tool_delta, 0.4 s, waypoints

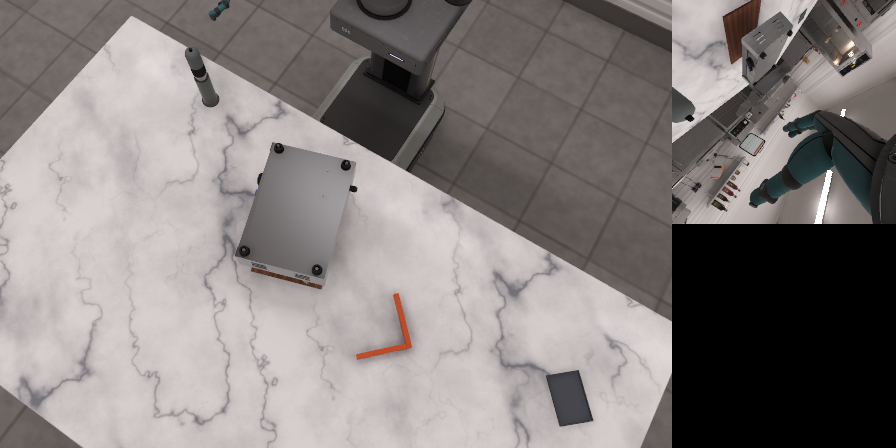R -297 970 840, -74 6 -67, 67 -5 -74, 81, tips 13 -10 103, 20 88 105, 6 89 105. Base. Camera 2072, 0 95 32, 100 0 0

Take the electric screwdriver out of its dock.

R551498504t500502501i501498500m500497500
